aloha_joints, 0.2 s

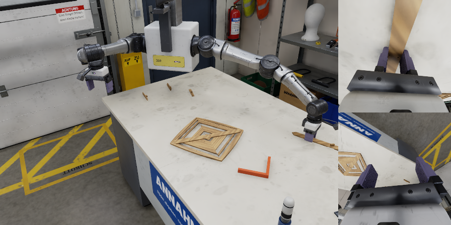R joints 94 23 -74 71 -92 108 -132, 625 -144 342, 0 0 -100, 0 -100 0, 94. L joints 46 78 -78 36 112 -65 19, 297 840 12, 0 0 -100, 93 -38 0, 30. Torso joints 282. Base. Camera 1634 618 896, -80 -33 -51, -35 94 -6
[0.797, 1.370, -1.363, 0.625, 1.959, -1.134, 0.336, 0.32, 1.645, 0.405, -1.288, 1.240, -1.608, 1.888, -2.303, 1.00, 0.282, 0.000, 0.000, 0.000]

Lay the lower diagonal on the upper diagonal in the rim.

[0.798, 1.373, -1.363, 0.629, 1.957, -1.134, 0.338, 0.02, 1.645, 0.405, -1.288, 1.240, -1.608, 1.888, -2.303, 1.00, 0.282, 0.000, 0.000, 0.000]
